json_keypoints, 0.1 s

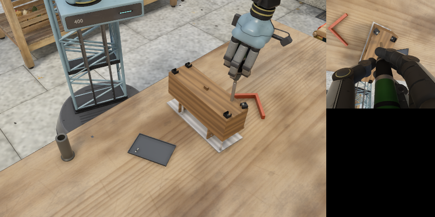R 778 317 1069, -6 -16 -99, 55 -83 10, 27, tips 0 -21 176, 30 -4 174, 0 29 179, -30 -7 174. Base. Camera 1377 -184 1638, -65 28 -71, 39 92 0
{"arm": {"points": [784.6, 335.2, 1187.5, 765.2, 335.8, 1066.8, 790.8, 297.2, 1071.4], "thumb": [0.0, -21.0, 176.2], "index": [30.3, -4.1, 173.9], "middle": [0.0, 28.8, 179.0], "ring": [-30.3, -7.1, 173.8]}, "base": [0.0, 0.0, 0.000]}

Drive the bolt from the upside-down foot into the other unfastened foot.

{"arm": {"points": [784.2, 334.5, 1183.5, 769.0, 328.9, 1063.6, 786.4, 302.7, 1066.7], "thumb": [0.0, -7.4, 171.4], "index": [30.3, -4.2, 173.9], "middle": [0.0, 5.8, 171.1], "ring": [-30.3, -7.2, 173.8]}, "base": [0.0, 0.1, 0.000]}
